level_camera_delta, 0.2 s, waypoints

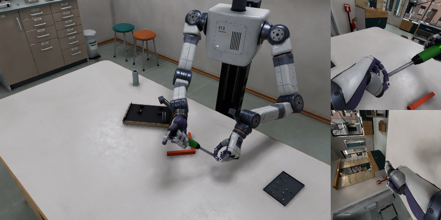R 69 625 683, 37 -39 -84, -52 67 -54, 0, tips 54 100 78, 22 36 68, 6 34 71, -11 38 76, -29 47 79. L 204 787 742, -74 67 1, -3 -5 100, 0, tips 18 -40 106, 19 -52 108, 7 -45 63, -10 -43 56, -22 -42 51. Base. Camera 856, 0 59 81, 100 0 0

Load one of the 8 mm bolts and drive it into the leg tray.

R501499500500499501500t500500500i500502498m500502497r500501497l500501499 L506504500t501495498i500504498m500500500r500500500l501500500 B500499500
